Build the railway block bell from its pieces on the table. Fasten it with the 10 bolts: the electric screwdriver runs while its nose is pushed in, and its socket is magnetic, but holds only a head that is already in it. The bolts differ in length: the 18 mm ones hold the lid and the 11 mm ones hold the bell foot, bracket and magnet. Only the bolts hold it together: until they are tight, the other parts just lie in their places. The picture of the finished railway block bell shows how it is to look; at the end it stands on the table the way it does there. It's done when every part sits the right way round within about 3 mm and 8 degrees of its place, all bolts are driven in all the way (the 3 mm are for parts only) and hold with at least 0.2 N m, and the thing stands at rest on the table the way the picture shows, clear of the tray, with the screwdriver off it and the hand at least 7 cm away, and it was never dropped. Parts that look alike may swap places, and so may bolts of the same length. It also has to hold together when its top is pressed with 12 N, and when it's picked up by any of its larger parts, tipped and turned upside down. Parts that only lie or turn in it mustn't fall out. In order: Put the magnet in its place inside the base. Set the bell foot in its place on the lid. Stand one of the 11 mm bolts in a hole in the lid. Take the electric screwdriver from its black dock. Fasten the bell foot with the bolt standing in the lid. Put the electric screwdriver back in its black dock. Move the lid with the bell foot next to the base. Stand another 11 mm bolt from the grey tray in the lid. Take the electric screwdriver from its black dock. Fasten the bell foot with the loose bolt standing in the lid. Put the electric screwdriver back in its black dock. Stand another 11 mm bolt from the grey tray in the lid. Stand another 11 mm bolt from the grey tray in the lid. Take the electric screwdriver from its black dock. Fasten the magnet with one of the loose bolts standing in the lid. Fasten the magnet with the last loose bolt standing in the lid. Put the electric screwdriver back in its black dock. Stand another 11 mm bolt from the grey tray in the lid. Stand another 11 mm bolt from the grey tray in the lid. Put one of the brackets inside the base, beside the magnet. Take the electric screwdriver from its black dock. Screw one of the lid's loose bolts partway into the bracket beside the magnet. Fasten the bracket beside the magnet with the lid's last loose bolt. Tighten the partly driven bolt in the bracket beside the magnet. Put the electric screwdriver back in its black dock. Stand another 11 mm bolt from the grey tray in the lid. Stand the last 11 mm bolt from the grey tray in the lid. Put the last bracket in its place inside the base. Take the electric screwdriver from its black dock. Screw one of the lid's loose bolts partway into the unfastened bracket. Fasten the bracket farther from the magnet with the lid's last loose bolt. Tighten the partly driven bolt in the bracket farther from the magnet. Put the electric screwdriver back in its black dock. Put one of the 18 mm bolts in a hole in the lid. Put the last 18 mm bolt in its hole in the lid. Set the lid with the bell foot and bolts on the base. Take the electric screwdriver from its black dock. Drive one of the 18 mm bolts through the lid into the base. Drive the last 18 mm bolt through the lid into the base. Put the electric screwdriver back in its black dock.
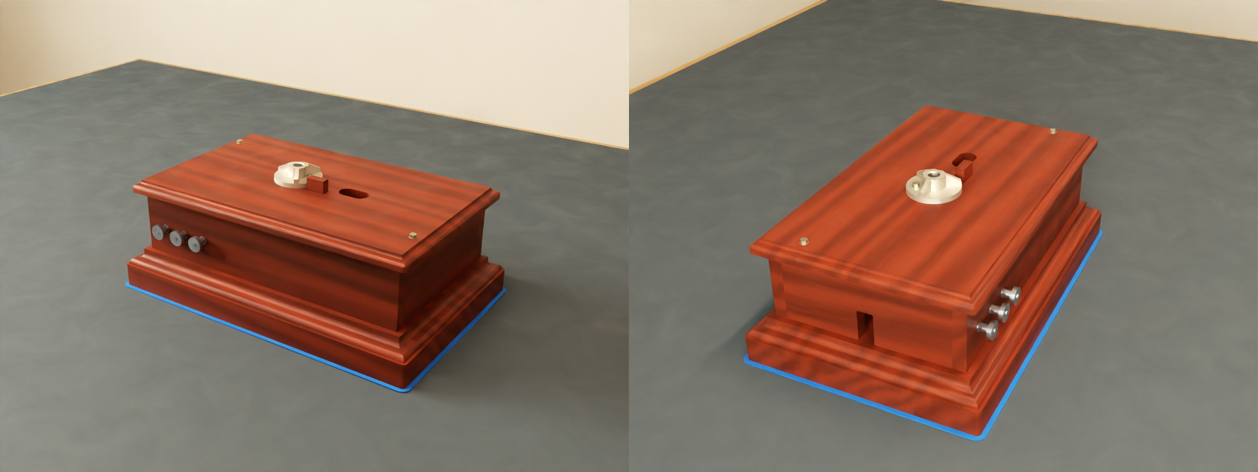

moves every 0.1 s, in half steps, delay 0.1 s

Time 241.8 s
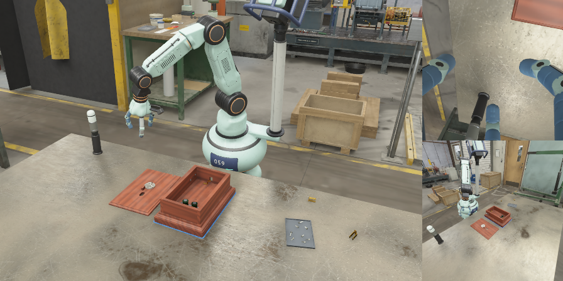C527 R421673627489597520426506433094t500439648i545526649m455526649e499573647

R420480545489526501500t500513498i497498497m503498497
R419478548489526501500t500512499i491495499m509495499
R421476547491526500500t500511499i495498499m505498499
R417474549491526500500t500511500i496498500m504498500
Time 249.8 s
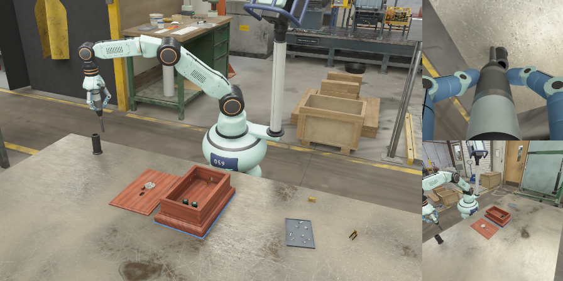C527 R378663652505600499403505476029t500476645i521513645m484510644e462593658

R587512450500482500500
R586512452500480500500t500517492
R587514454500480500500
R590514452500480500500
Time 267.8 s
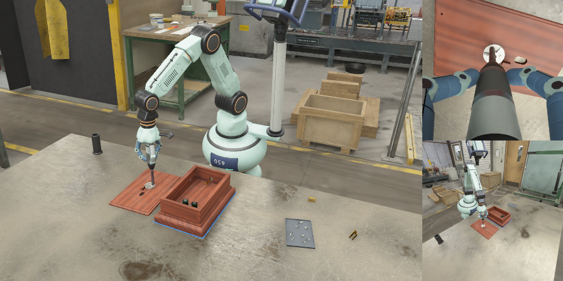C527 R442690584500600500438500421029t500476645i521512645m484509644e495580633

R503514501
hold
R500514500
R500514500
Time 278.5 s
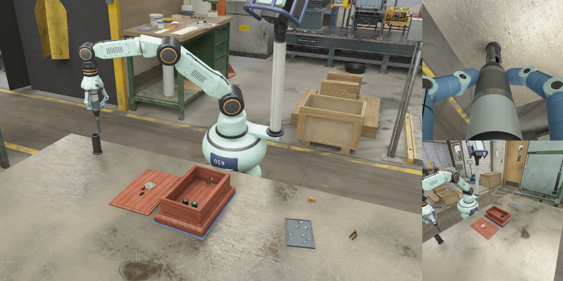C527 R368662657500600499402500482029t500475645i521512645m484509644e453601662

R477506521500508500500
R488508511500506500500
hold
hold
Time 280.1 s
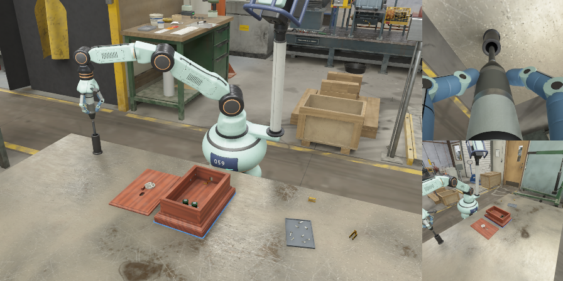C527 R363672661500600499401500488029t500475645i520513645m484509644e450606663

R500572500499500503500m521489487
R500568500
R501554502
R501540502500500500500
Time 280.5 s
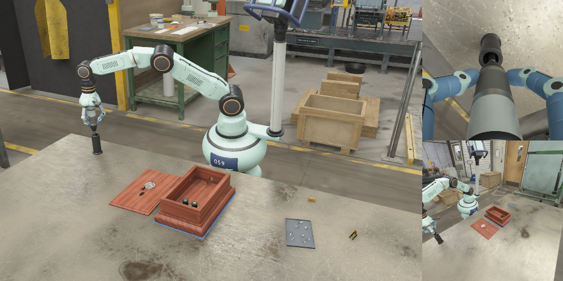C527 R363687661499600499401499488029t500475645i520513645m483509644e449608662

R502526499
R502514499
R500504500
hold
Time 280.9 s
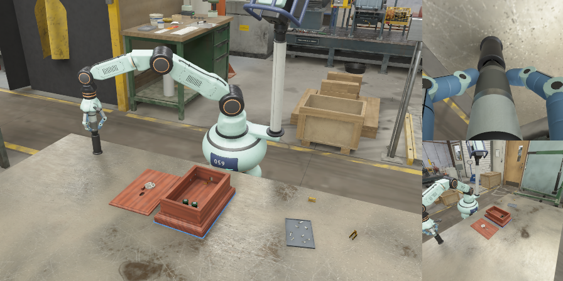C527 R363691661500600499401499488029t500475645i520513645m484508644e448609662

R498500501
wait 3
R498498501
hold
Rt500517492i477486486m520490488
R498500501t500509497i488493495m510495495
Rt500499500i500500501m500500501
R500498500t500498500i502501500m498501500
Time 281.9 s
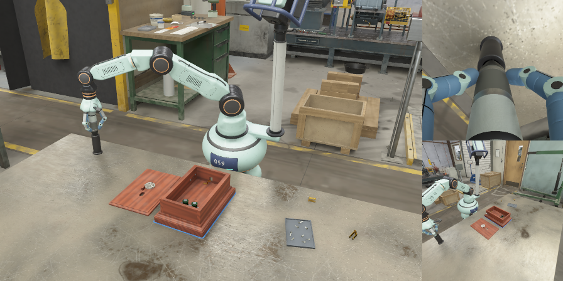C527 R363691661500600499401499488031t500474646i521512646m483508644e448609662

Rt500496500i503502500m496502500
Ri502502499m497502499
R500498500
Ri502501500m495504501
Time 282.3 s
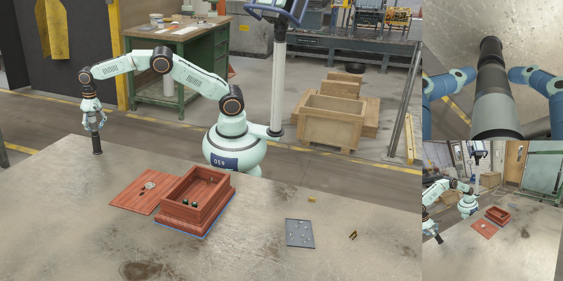C527 R363691661499600499401499488038t500470646i524515646m480511644e448609662

R500504500i502501501m495504502
R500502500t500492501i509504501m488508502
R500498500t500491501
hold
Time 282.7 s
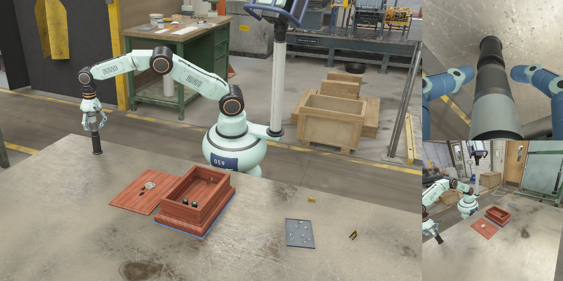C527 R363691661499600499401499488054t500464647i530518647m470517646e448609662

Ri503502500
R500498500m498501500
hold
hold
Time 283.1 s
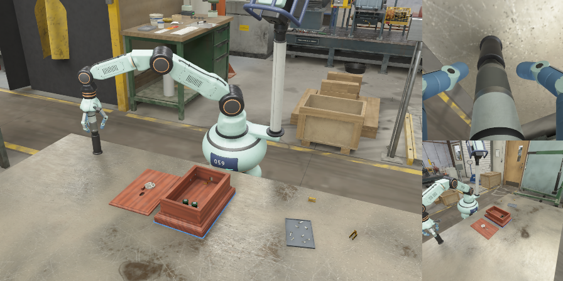C527 R363690661499600499401499488062t500461647i533519647m466519646e448609662

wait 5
R500492500
R500478500
R498458501
R498438501
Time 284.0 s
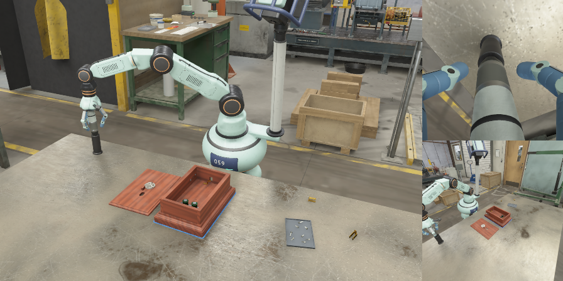C527 R363685661499600499401499488062t500461647i533519647m466519646e449607662

R500424500
R502416499
R502420499
R500428500
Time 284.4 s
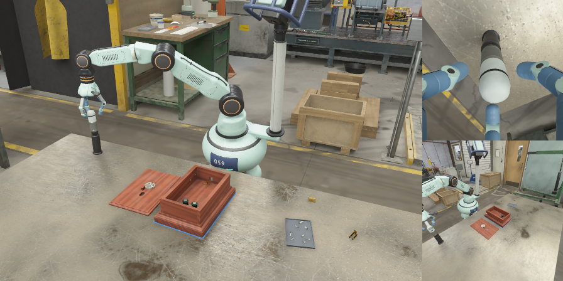C527 R363666661499600499401499488062t500461647i533519647m466519646e451605663

R500440500
R500452500
R500470500
R500488500
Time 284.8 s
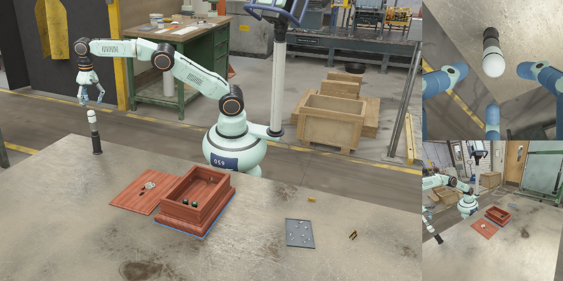C527 R363657661499600499401499488062t500461647i533519647m466519646e450606664

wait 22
Rt500499500i501500500
Rt500491502i508504502m493504502
Rt500479504i520512503m480512504
Rt500467502i527516502m473516502
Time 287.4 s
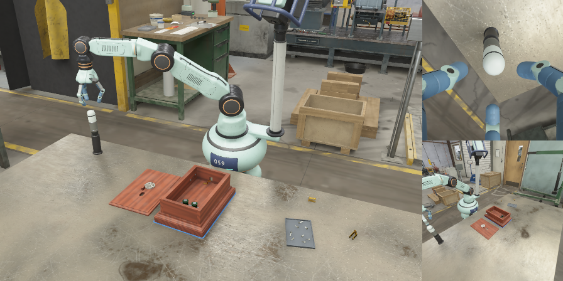C527 R363657661499600499401499488070t500456648i537521648m463521648e449606664

Rt500469499i527515499m473516499
Ri521512496m479512496
Rt500488497m488507497
Rt500493498
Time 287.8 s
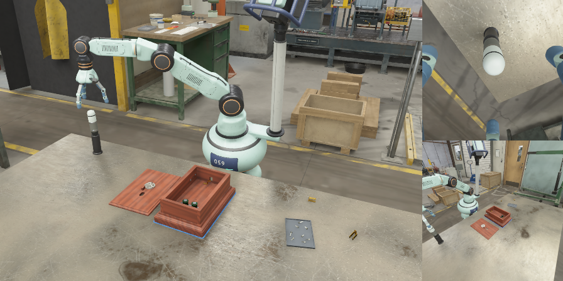C527 R363657661499600499401499488140t500422648i568539648m432539648e449606664

hold
hold
Rt500501500
R504496498500498500500t500504501i496498502m503498501
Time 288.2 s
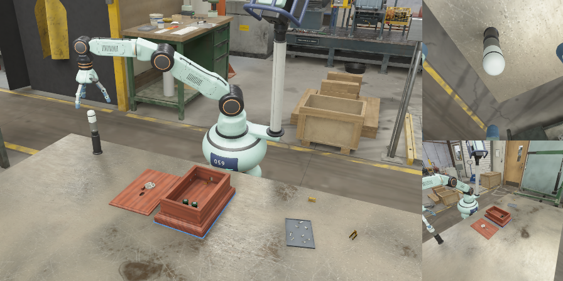C527 R363657661499600499401499488142t500417647i571541646m429541647e449606664

R511488495500494500500t500508502i491495503m508495503
R528488484500490500500t500513503i482490505m517490505
R549498469502486499500t500521504i472484505m527484505
R568506457503482501500t500518503i477486503m524486503
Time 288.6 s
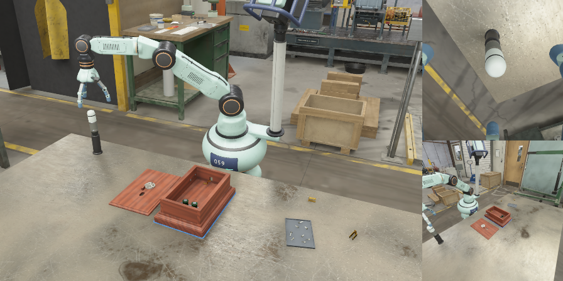C527 R367655659500600499402499482124t500427649i559534650m440534650e456598661

R579512451501482502500t500518501i477487500m523487500
R585514451500480500500t500508499i490494498m510494498
R582516450502480499500t500511498i488493496m512493496
R580518451502482499500t500491495i518510495m482510495
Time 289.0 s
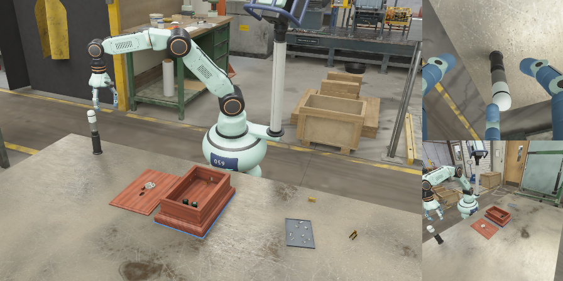C527 R385658648498600500405498468073t500447651i535520651m465520651e474584655

R582518450501480497500t500488496i521512496m479512496
R582520450499480498500t500493497i516509497m484509497
R581522448500480500500
R584522444502480499500t500507500i496498500m504498500
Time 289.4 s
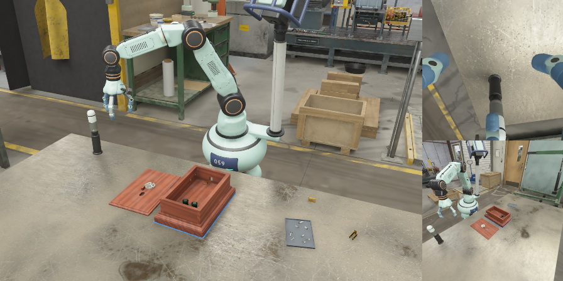C527 R403663636498600500411499454102t500440647i551529647m449529647e488576651

R583520447502480499500t500513500i487492500m513493500
R582520450501480497500t500518499i479488498m521488498
R584522449499480498500t500524497i471483494m529483494
R581520448500478500500t500522495i476487493m524486493
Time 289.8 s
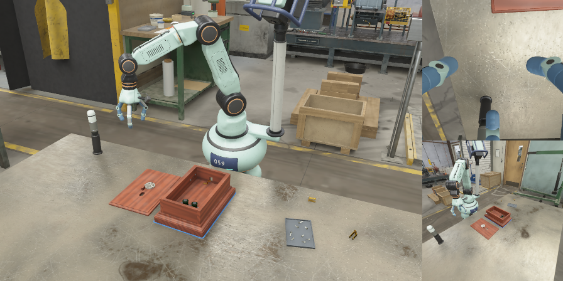C527 R421668625498600501420499441068t500456646i536520646m464521646e500572650

R582520445502478499500t500494501i509505502m491505502
R580520446501478497500t500492501i511507501m489507501
R579520449499478498500t500496500i505503500m495503500
R578520450499478498500t500511496i489494494m512493494
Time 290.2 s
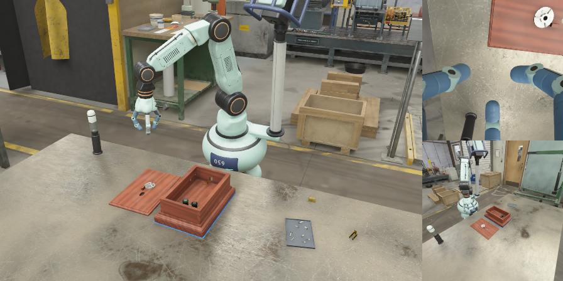C527 R441673611498600502432500426059t500460645i532518644m468519644e509570650

R581520448501476497500t500518493i479488490m521488490
R579518449502478499500t500512495i486492493m514492493
R579518449500478500500t500510494i489493492m511493492
R579520449499476498500t500506494i492495487m508495487
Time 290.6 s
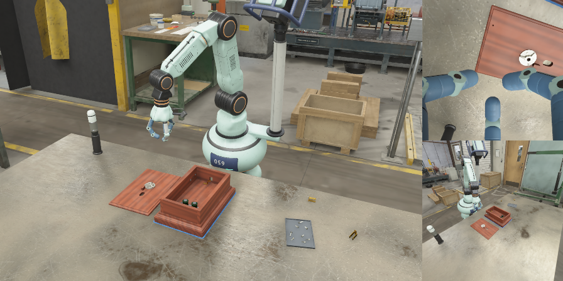C527 R457676601497600503444501417022t500476639i514508636m486508636e514569651

R581522448501476497500t500507488i495497490m505497490
R579524449501476497500t500505490
R581524448501476497500t500512490i493496495m507496495
R580524446499478498500t500511498i492495499m508496499
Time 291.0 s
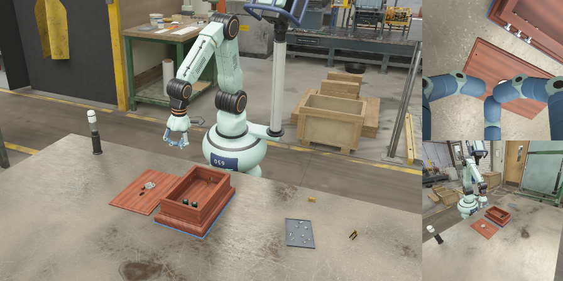C527 R477682589497600504463503407005t500486626i508504625m492504625e515569648

R577522448499478498500t500511499i489494496m511494496
R578520450501476497500t500505501i492496498m508497498
R579522449501476497500t500506498i490495494m510495494
R581522448501478497500t500497504i504503504m496503504
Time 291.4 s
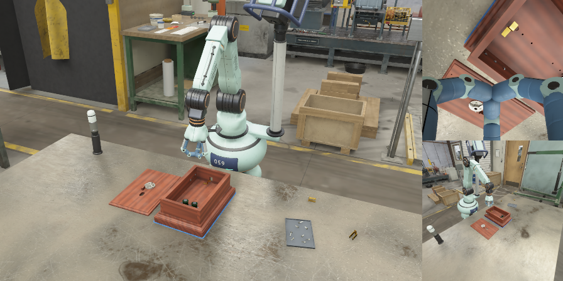C527 R493686578497600504478504403000t500492629i506503629m494503628e515571641

R582522450499478498500
R582522450499478498500
R583522447501478497500m498502502
R582524445501478497500
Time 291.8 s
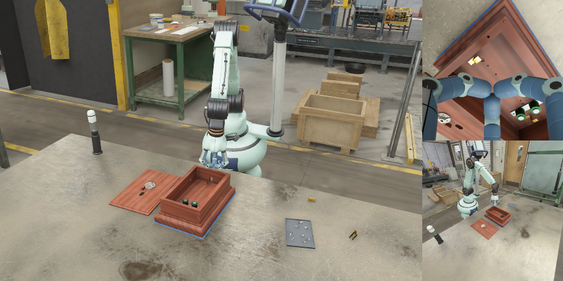C527 R511691567496600505495504400006t500489632i509506632m490505632e518575631

R581524448501478497500
R583522447501478497500
R583520447499478498500
R583520447499480498500
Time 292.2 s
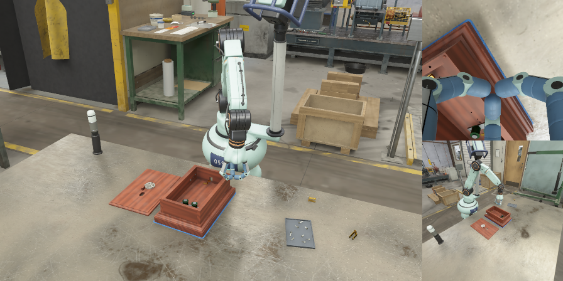C527 R529696555496600506512506401007t500489633i510506632m490506633e524582620

R585520446501480497500
R581520448501480497500
R578520450499480498500
R579520449500480500500
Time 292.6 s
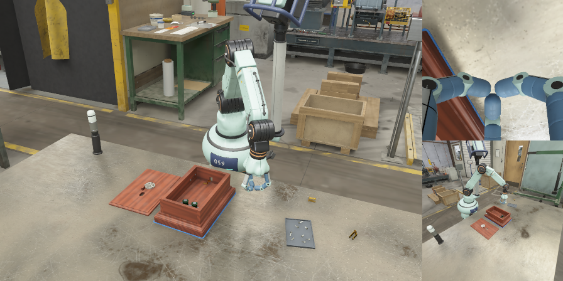C527 R548700544496600506527507404007t500489633i510506632m490506633e533591609

R579522449502480499500
R581526448501480497500
R580526446499482498500
R578524450499482498500
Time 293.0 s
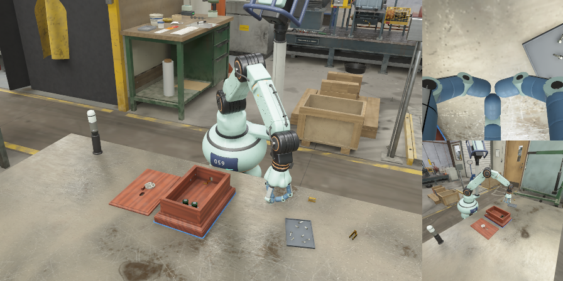C527 R565706532495600507542508409007t500489633i510506632m490506633e543604599

R573526454499482498500
R560524463499484498500
R548524471499486498500
R532524479499488498500
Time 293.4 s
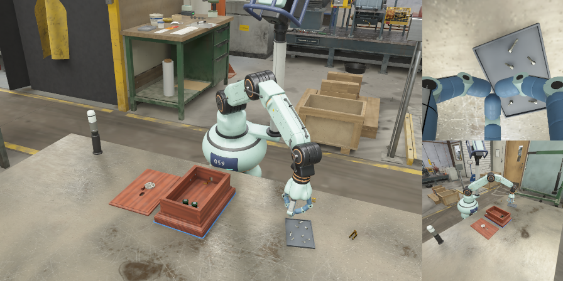C527 R580711523495600507553508416007t500489633i510506632m490506633e552617593

R517524489499492498500
R504516496500496500500
R501506497
R500502500
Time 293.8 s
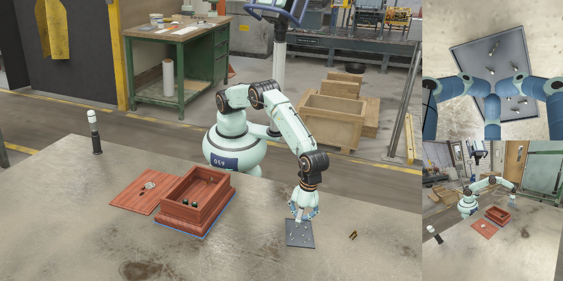C527 R583715521495600507557508419007t500489633i510506632m490506633e553622591

hold
hold
hold
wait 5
R500506500
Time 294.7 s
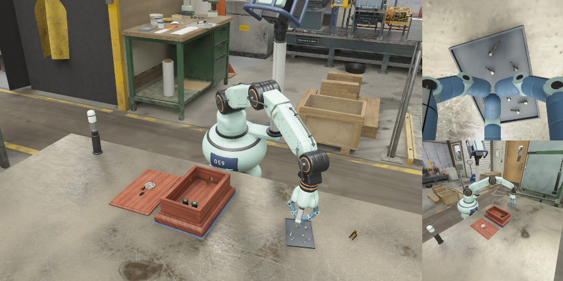C527 R583715521495600507557508418007t500489633i510506632m490506633e553622591

R501518502499504498500
R499528503499506498500
R497528504500506500500
R499526503500506500500
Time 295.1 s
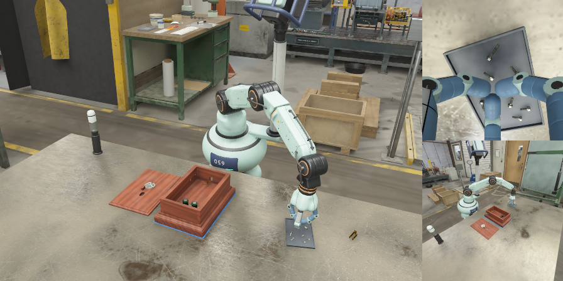C527 R583720521496600506554508416007t500489633i510506632m490506633e553623590

R501520502
R500514500
hold
hold
